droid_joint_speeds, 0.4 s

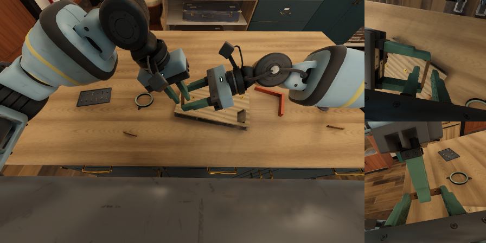R joints 118 47 -93 117 -55 29 -45, 452 -8 190, -1 90 -44, 100 1 0, 58. L joints 109 26 -66 111 90 -87 83, 451 6 193, 0 -42 -91, -1 91 -42, 23. Torso joints 351. Base. Camera 201 1 476, 51 1 -86, 1 -100 0

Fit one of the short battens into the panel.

[0.00, 0.00, 0.00, 0.00, 0.00, 0.00, 0.00, 0.56, 0.02, 0.01, 0.03, 0.01, 0.04, -0.03, 0.01, 0.79, 0.000, 0.000, 0.000, 0.000]
